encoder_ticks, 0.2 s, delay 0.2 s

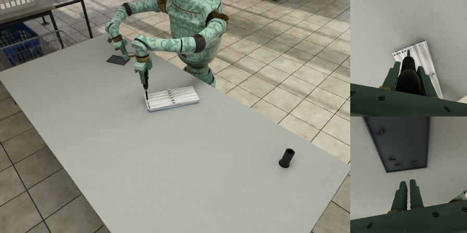R joints 77 61 -72 103 -114 101 65, 467 -273 54, -18 32 -93, -85 -52 -2, 8. L joints 106 23 -83 57 128 -121 14, 655 200 184, 1 0 -100, -88 -47 -1, 34. Torso joints 221. Base. Camera 1275 1115 965, -48 -53 -70, -73 68 -1
2921,2742,1231,3216,753,3197,2791,8,3251,2309,1108,2702,3509,670,2204,34,221,0,0,2048

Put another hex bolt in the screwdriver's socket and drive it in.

2816,2810,1292,3205,856,3086,2889,9,3251,2310,1108,2703,3510,670,2204,24,221,0,0,2048
